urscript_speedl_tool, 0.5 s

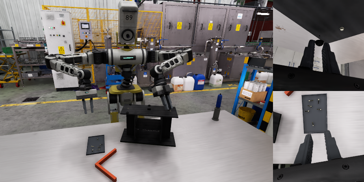R -266 386 730, 14 94 -32, -92 0 -40, 24. L 174 339 692, 29 82 -49, 87 -1 50, 16. Base. Camera 570, 0 34 94, 100 -1 0

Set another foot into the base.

speedl(in_tool([0.000, 0.000, 0.000, 0.00, 0.00, 0.00]), a=5) # right
rq_move(200) # right
speedl(in_tool([-0.006, 0.001, 0.029, 0.00, 0.00, 0.00]), a=5) # left
rq_move(227) # left
set_base([0.000, 0.000, 0.000])
